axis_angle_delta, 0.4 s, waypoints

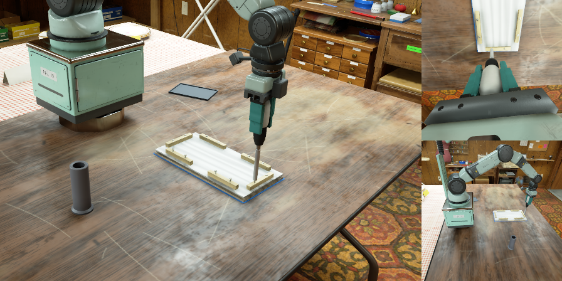R 593 26 180, -1 0 -100, -12 99 0, 35. Camera 1155 -823 655, -57 68 -46, 75 66 5

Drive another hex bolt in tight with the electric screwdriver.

position: 0.0 0.0 0.1; rotation: -0.85 -0.53 -0.01 0.5; gripper: 2.5
